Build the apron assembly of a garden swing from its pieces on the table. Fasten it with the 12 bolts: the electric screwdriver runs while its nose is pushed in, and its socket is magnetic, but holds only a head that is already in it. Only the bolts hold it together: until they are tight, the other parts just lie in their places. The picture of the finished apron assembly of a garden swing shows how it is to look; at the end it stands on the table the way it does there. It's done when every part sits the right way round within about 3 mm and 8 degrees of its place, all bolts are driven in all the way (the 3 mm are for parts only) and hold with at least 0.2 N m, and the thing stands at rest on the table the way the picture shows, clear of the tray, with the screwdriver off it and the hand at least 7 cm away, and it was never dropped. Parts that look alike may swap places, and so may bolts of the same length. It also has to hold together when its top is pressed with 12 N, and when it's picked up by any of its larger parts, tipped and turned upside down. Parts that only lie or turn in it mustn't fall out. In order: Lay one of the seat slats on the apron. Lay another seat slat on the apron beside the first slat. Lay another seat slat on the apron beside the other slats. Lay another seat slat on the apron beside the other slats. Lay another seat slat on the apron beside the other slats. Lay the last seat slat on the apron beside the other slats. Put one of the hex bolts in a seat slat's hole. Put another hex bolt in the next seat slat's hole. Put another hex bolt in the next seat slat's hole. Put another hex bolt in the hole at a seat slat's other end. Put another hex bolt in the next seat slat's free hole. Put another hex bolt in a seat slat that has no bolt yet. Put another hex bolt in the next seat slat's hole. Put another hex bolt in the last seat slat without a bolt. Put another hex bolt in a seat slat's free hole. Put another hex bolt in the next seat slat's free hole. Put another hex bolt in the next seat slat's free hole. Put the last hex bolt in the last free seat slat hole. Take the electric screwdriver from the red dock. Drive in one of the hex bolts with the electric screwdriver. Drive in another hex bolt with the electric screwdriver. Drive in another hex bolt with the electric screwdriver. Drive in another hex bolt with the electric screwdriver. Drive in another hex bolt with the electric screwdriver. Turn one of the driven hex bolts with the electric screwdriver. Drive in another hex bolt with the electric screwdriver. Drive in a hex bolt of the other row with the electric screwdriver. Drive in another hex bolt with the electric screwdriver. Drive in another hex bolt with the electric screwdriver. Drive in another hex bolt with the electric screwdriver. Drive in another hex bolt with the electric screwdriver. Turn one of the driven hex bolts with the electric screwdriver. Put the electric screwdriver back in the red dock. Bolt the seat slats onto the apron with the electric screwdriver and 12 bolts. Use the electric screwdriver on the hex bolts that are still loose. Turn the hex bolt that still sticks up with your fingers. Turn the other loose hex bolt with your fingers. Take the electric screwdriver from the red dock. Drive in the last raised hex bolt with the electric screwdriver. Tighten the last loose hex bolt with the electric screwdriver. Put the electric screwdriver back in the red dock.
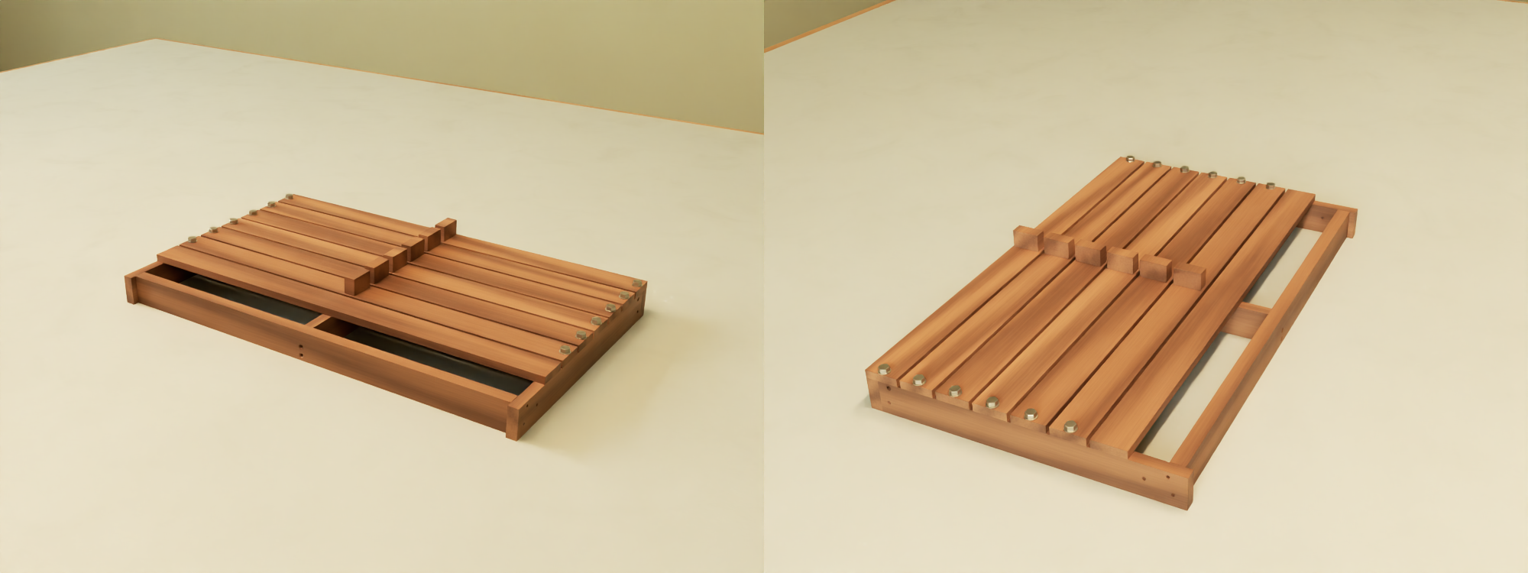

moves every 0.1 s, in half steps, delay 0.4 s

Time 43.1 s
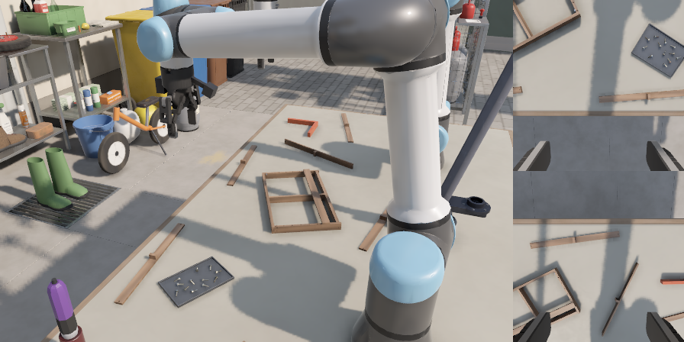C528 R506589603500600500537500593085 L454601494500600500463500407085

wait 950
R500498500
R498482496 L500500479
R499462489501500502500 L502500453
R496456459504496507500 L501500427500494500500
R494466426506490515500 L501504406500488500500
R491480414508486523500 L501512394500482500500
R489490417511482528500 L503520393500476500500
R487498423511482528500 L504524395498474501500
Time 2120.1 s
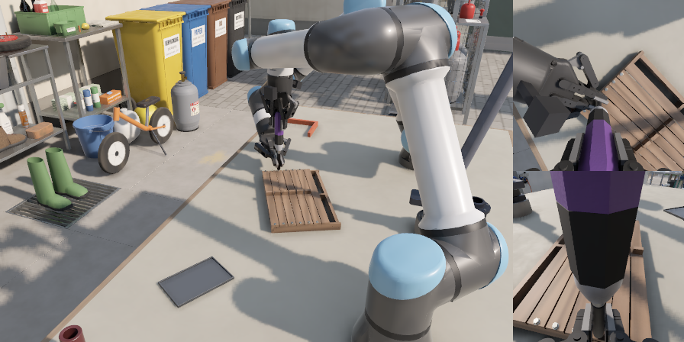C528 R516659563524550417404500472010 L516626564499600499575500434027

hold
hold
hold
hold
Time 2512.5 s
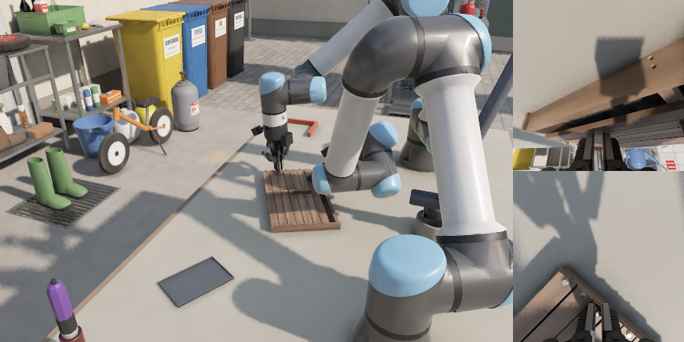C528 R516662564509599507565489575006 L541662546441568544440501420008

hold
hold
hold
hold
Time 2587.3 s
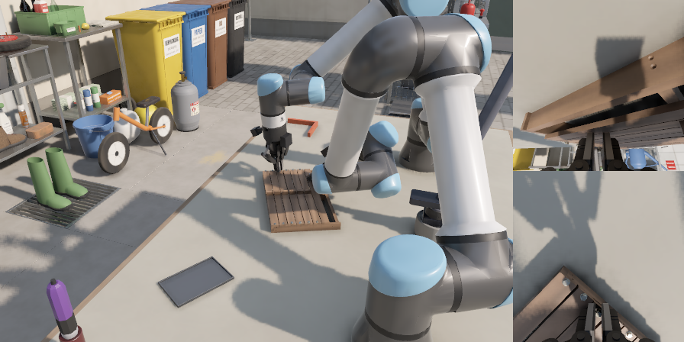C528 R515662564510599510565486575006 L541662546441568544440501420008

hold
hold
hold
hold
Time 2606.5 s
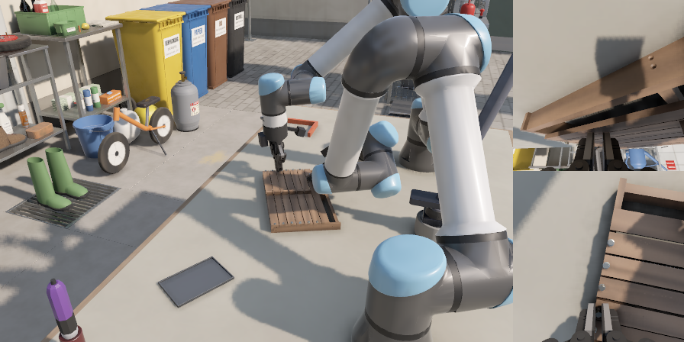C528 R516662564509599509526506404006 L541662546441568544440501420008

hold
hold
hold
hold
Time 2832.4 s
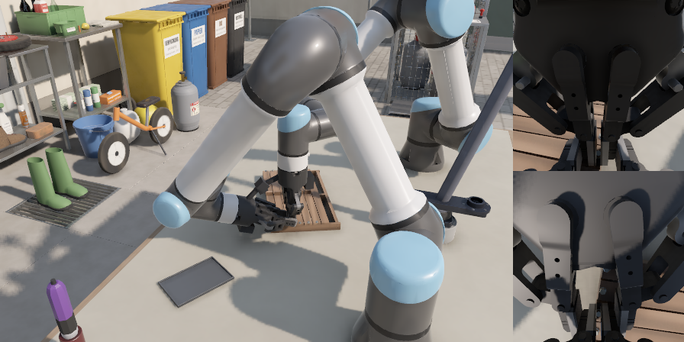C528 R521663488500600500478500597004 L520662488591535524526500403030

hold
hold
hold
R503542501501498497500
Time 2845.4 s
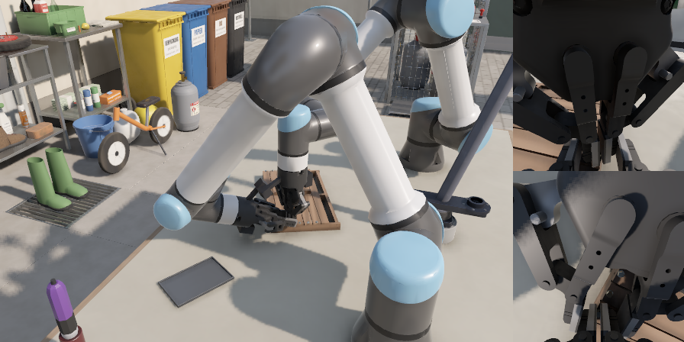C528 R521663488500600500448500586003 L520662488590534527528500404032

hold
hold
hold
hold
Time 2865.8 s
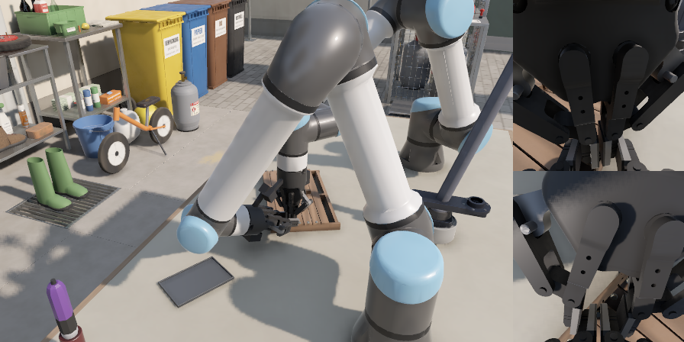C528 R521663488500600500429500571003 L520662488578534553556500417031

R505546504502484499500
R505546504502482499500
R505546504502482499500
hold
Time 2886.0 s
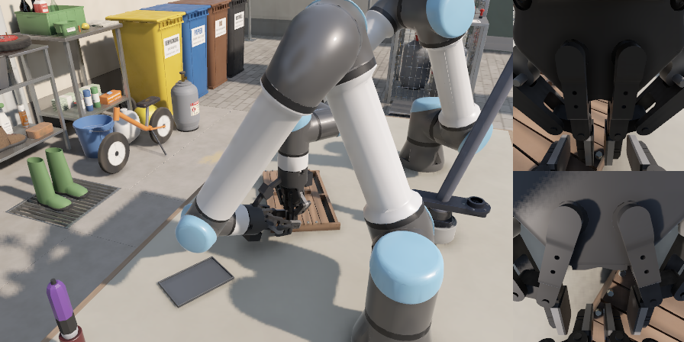C528 R521663488500600501445500584010 L520662488578534552555500416054

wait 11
R500500500500500500490
hold
hold
hold
hold
hold
hold
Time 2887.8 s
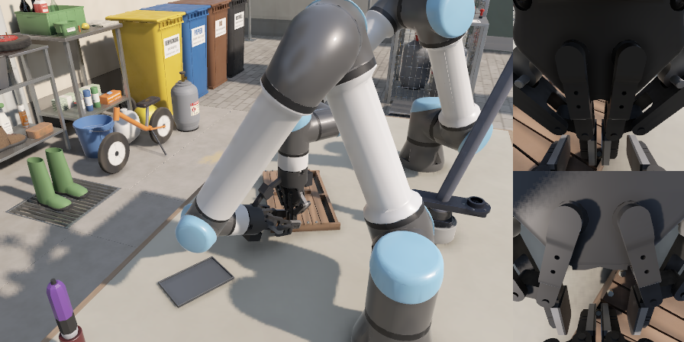C528 R521663488500600501445500584004 L520662488578534552555500416054

hold
hold
hold
hold
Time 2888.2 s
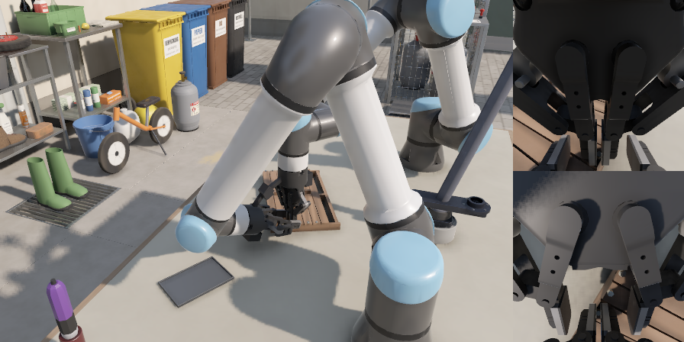C528 R521663488500600501445500584004 L520662488578534552555500416054

hold
hold
hold
hold
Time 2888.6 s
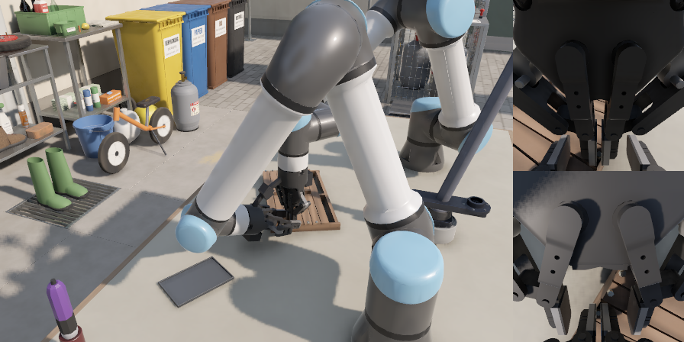C528 R521663488500600501445500584004 L520662488578534552555500416054

hold
hold
hold
hold
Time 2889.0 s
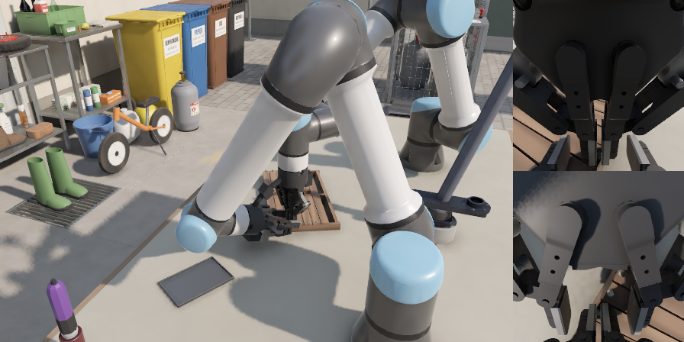C528 R521663488500600501445500584004 L520662488578534552555500416054

hold
R500506500
R500510500
R500516500
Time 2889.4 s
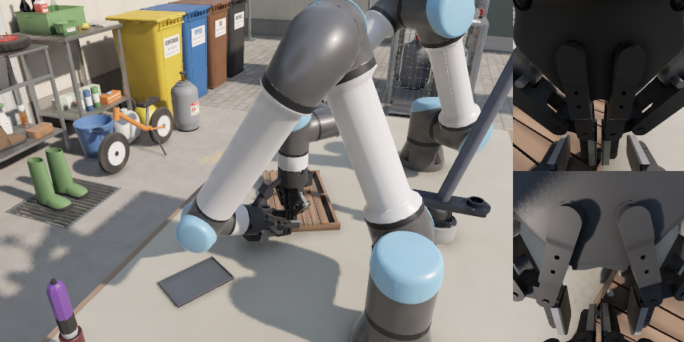C528 R521663488500600501445500584004 L520662488578534552555500416054

R500522500
R500528500
R500534500
R500538500
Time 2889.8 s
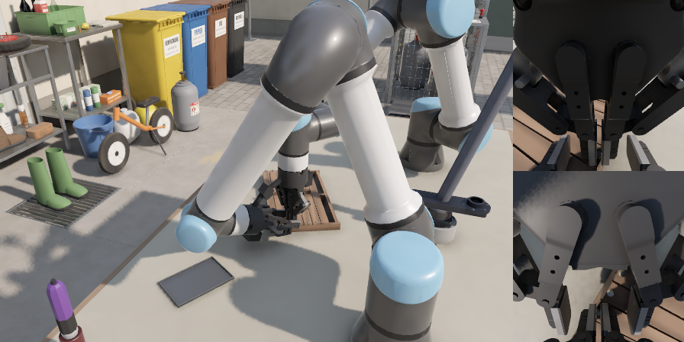C528 R521663488500600501445499584004 L520662488578534552555500416054

R500540500
R500542500
hold
hold
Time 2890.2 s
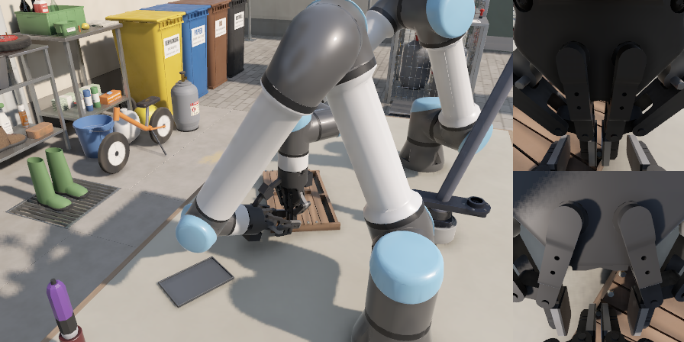C528 R521663488500600501445499584004 L520662488578534552555500416054

R500544500
hold
hold
hold
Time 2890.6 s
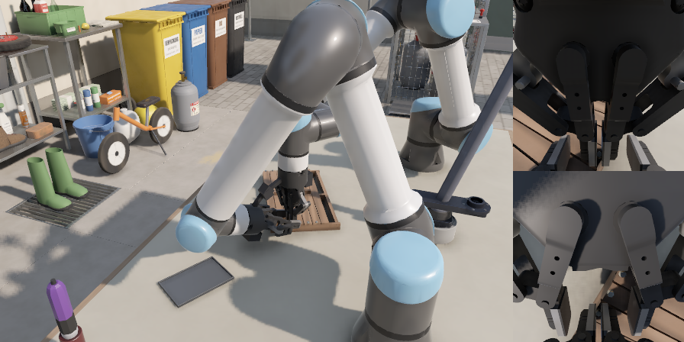C528 R521663488500600501445499584004 L520662488578534552555500416054

hold
hold
hold
hold
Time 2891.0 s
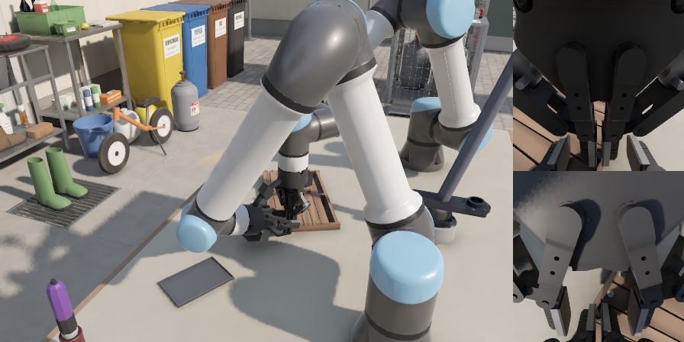C528 R521663488500600501445499584004 L520662488578534552555500416054

hold
hold
hold
hold
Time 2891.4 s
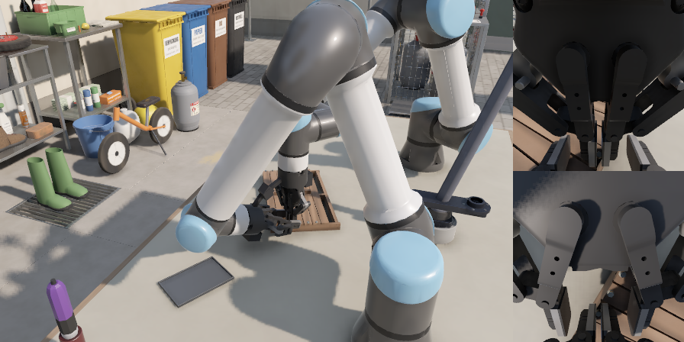C528 R521663488500600501445499584004 L520662488578534552555500416054

hold
hold
hold
hold
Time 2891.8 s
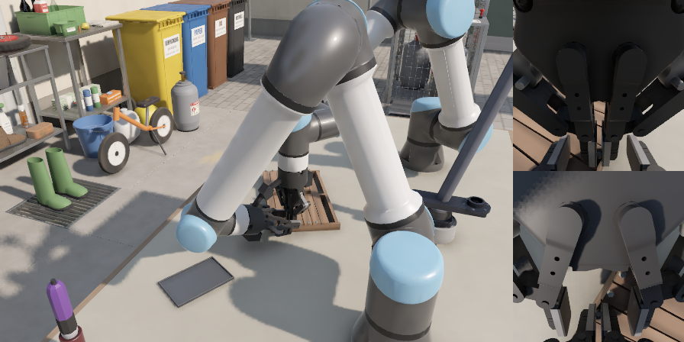C528 R521663488500600501445499584004 L520662488578534552555500416054

hold
R501544502500498500500
R501542502500494500500
R501544502500492500500
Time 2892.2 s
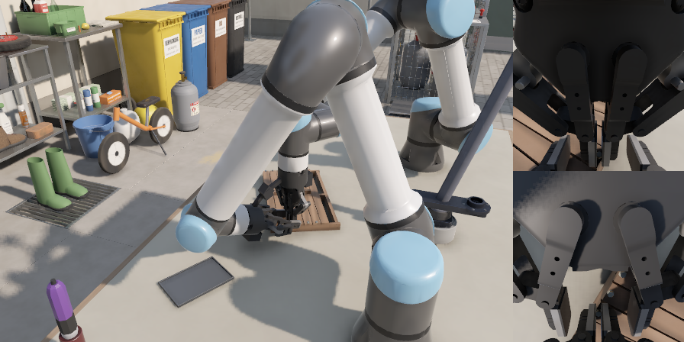C528 R521663488500600501445499584004 L520662488578534552555500416054

R501544502499492498500
R501544502499490498500
R501544502500492500500
R501544502502494499500
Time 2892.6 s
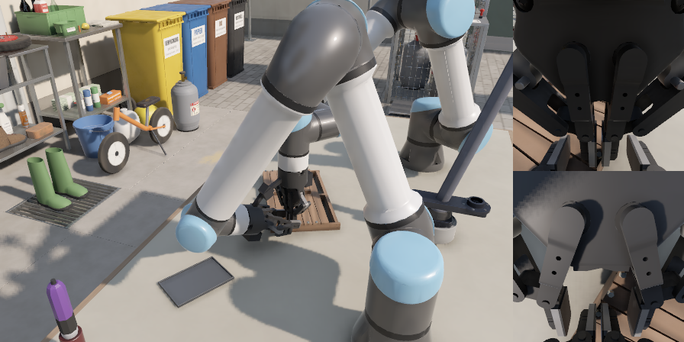C528 R521663488499600501443499582004 L520662488578534552555500416054

R501542502502496499500
hold
hold
hold
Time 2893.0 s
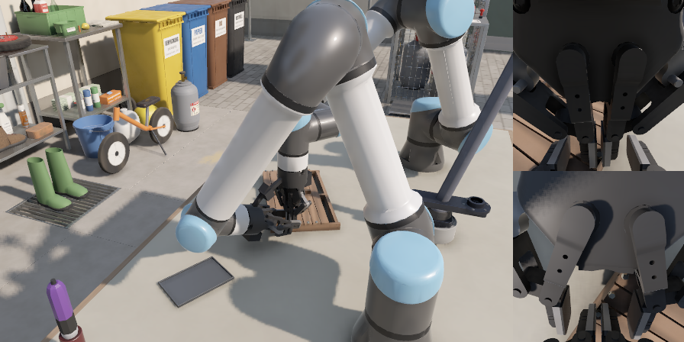C528 R521663488499600500439500579005 L520662488578534552555500416054

hold
hold
hold
hold
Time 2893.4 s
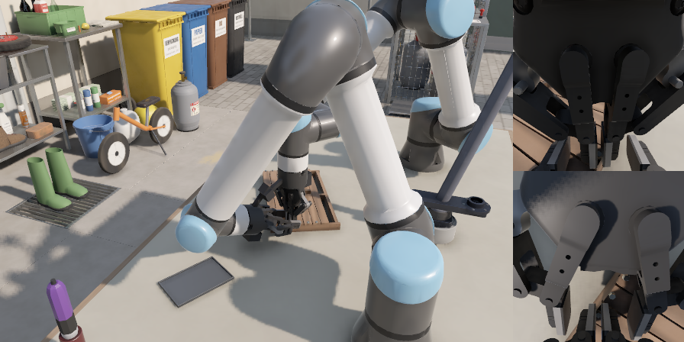C528 R521663488500600501438499579005 L520662488578534552555500416054

hold
hold
hold
hold
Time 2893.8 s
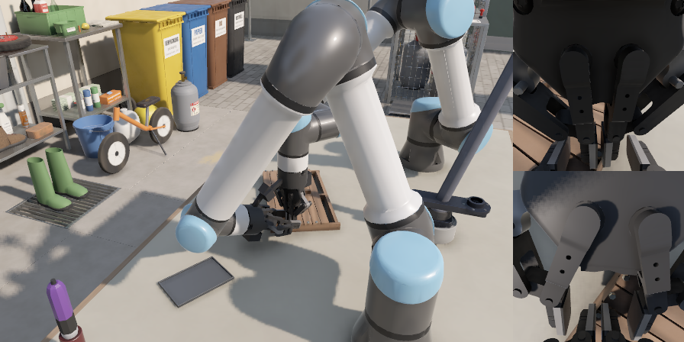C528 R521663488500600501438499579005 L520662488578534552555500416054

hold
hold
hold
R501544502500496500500
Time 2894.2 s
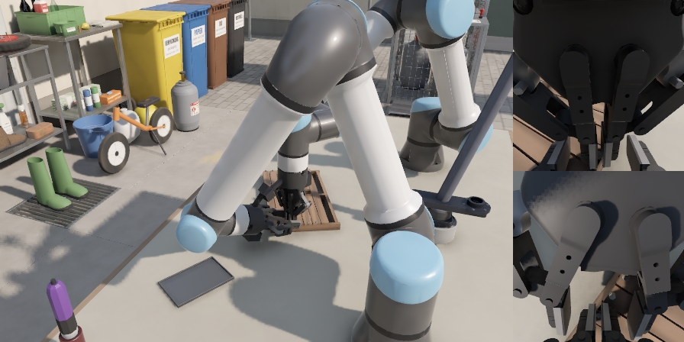C528 R521663488500600501438499578005 L520662488578534552555500416054

R501544502500494500500
R501544502499492498500
R502544504499490498500
R502544504499490498500
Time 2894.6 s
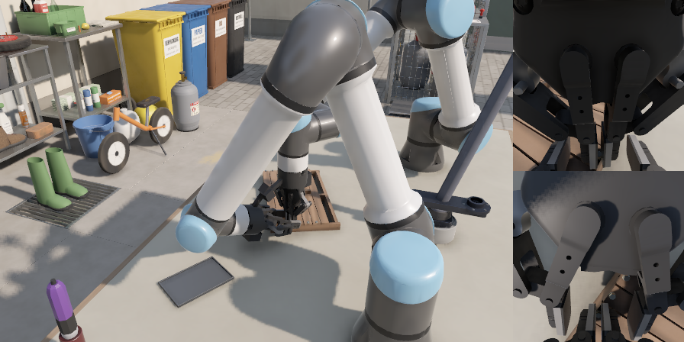C528 R521663488500600501438499578005 L520662488578534552555500416054

R502544504500490500500
R502544504500492500500
hold
R502544504501496497500
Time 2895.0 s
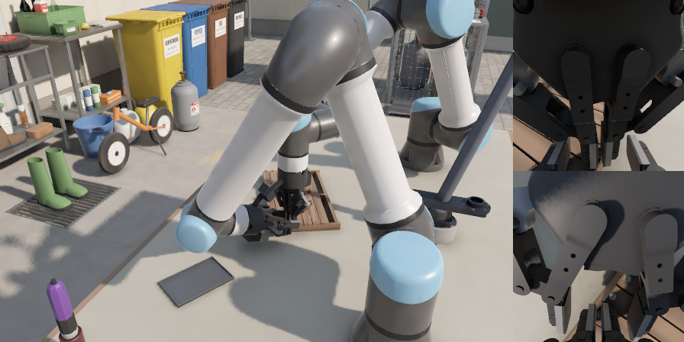C528 R521663488499600500434499575005 L520662488578534552555500417054

hold
hold
hold
hold
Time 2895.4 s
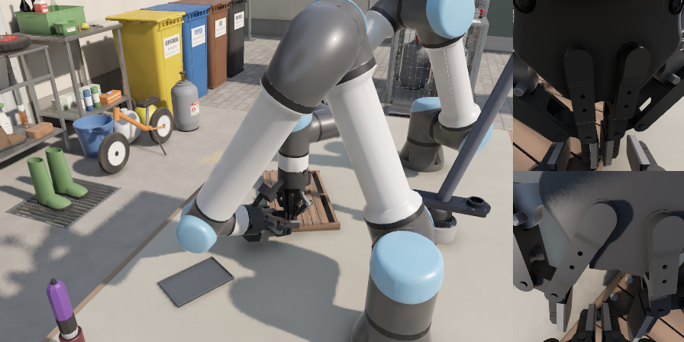C528 R521663488499600500432499573005 L520662488578534552555500417054

hold
hold
hold
hold
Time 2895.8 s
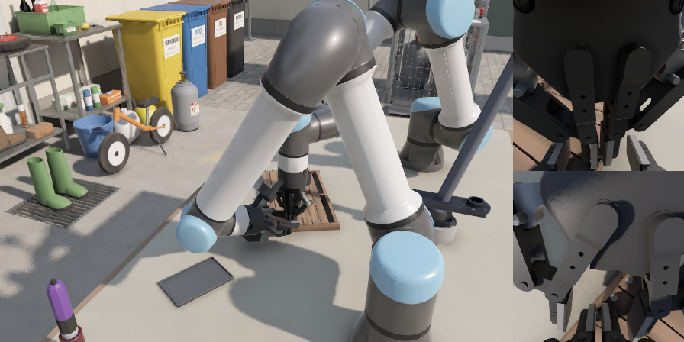C528 R521663488499600500432499573005 L520662488578534552555500417054

hold
hold
hold
hold
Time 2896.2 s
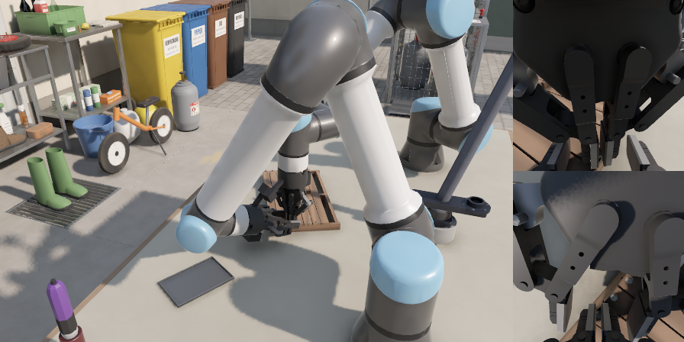C528 R521663488499600500432499573005 L520662488578534552555500417054

hold
hold
hold
hold
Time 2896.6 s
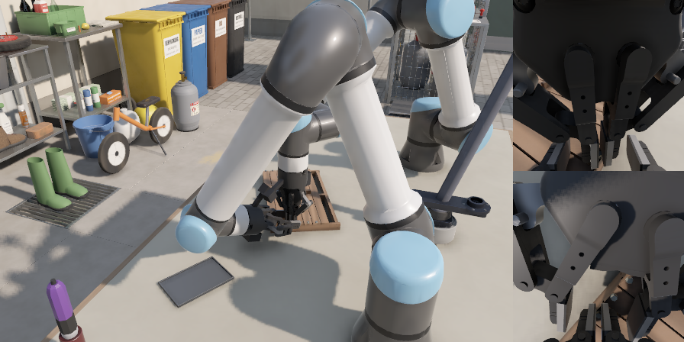C528 R521663488499600500432499573005 L520662488578534552555500417054

hold
hold
hold
hold
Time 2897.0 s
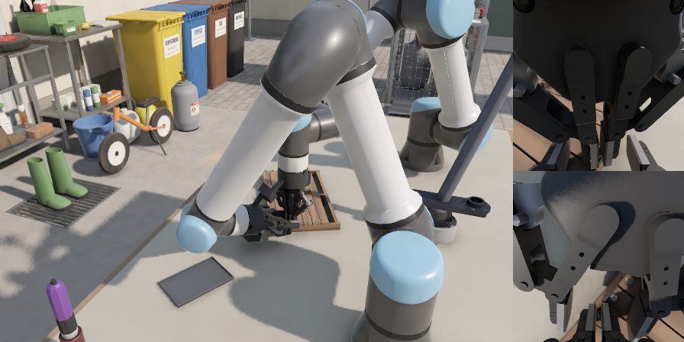C528 R521663488499600500432499573005 L520662488578534552555500417054

hold
hold
hold
hold
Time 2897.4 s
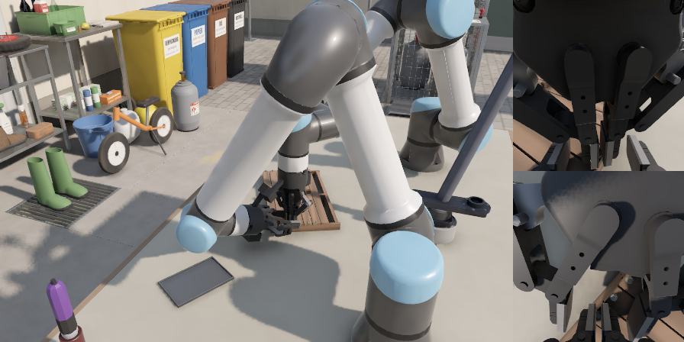C528 R521663488499600500432499573005 L520662488578534552555500417054

hold
hold
hold
hold
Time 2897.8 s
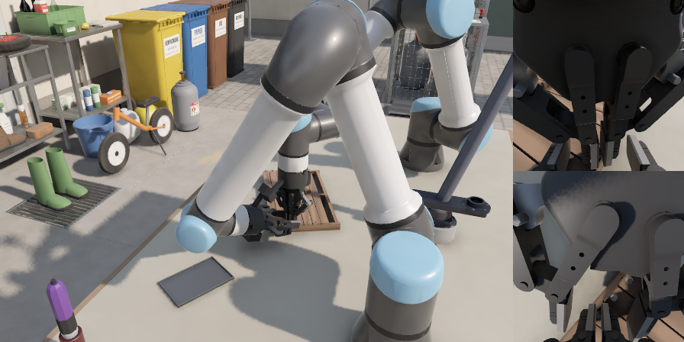C528 R521663488499600500432499573005 L520662488578534552555500417054

hold
hold
hold
hold
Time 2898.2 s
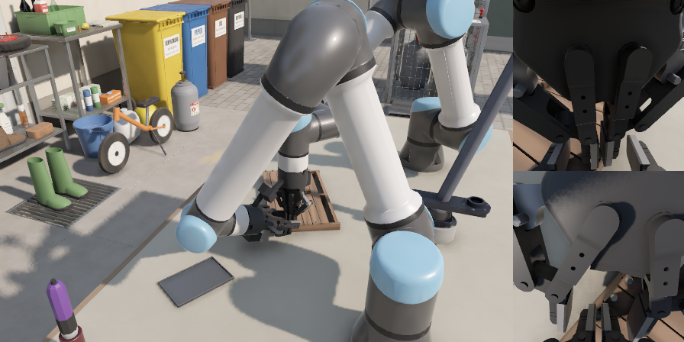C528 R521663488499600500432499573005 L520662488578534552555500417054

hold
hold
hold
hold
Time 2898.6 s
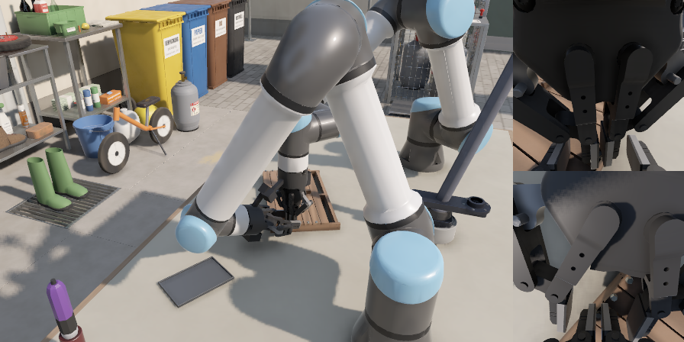C528 R521663488499600500431499573005 L520662488578534552555500417054

hold
hold
hold
hold
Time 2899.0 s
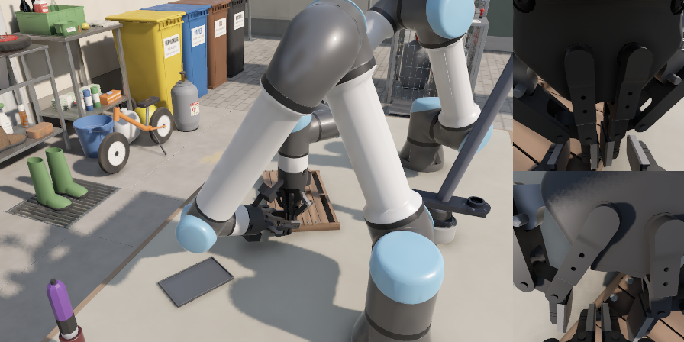C528 R521663488499600500431499573005 L520662488578534552555500417054

hold
hold
hold
hold
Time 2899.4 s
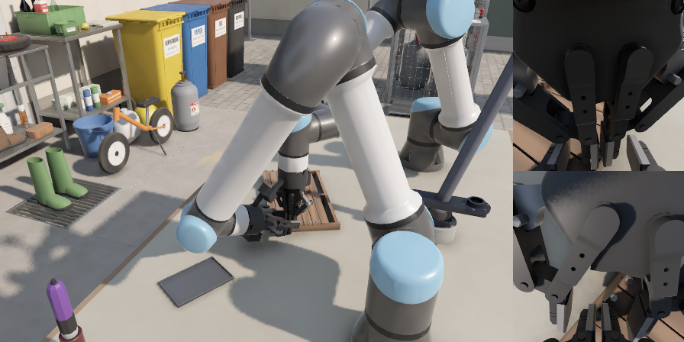C528 R521663488499600500431499573005 L520662488578534552555500417054

hold
hold
hold
hold
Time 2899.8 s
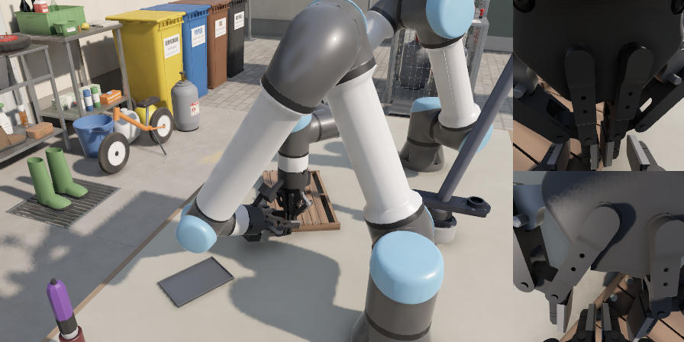C528 R521663488499600501431499573005 L520662488578534552555500417054

hold
hold
hold
hold
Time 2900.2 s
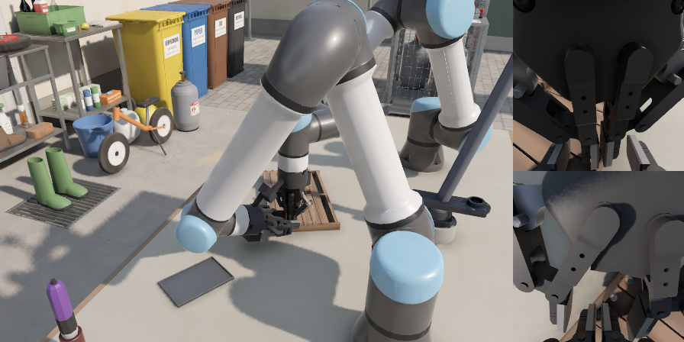C528 R521663488499600500431499573005 L520662488578534552555500417054

hold
hold
hold
L500498500500498500500
